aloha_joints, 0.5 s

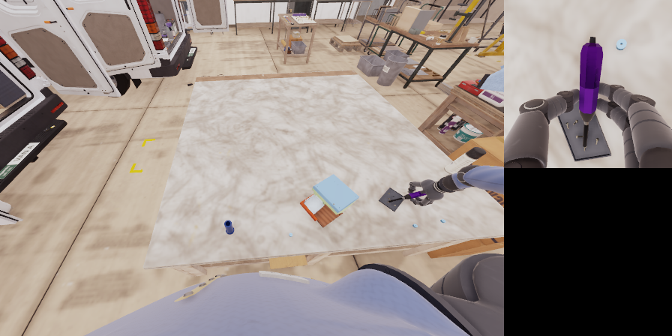R joints 71 80 -120 66 -27 5 -102, 564 -1011 55, 27 -18 -95, -96 -16 -24, 23, tips 0 -23 176, 15 23 178, -15 23 177. Torso joints 902. Base. Head -4 51. Camera 130 -18 951, 62 -4 -78, -7 -100 -1
[1.247, 1.394, -2.087, 1.150, -0.469, 0.095, -1.776, 0.15, 0.000, -0.023, 0.176, 0.015, 0.023, 0.178, -0.015, 0.023, 0.177, 0.902, 0.000, 0.000, 0.000, -0.066, 0.896]

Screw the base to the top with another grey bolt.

[1.249, 1.414, -2.078, 1.203, -0.465, 0.061, -1.778, 0.05, 0.000, 0.006, 0.163, 0.015, 0.000, 0.169, -0.015, 0.001, 0.169, 0.902, 0.000, 0.000, 0.000, -0.065, 0.896]
